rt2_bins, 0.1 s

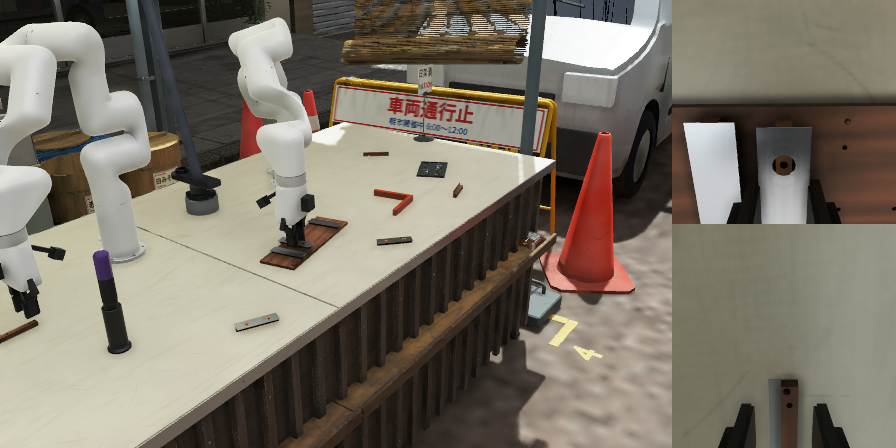R 205 -659 58, 0 0 -100, 100 1 0, 34. L 437 -47 47, 0 1 -100, -21 98 1, 26. Camera 1492 -1143 757, -58 70 -41, 78 63 -3

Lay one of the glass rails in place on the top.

0 128 128 128 128 128 128 156 128 128 126 128 128 128 255
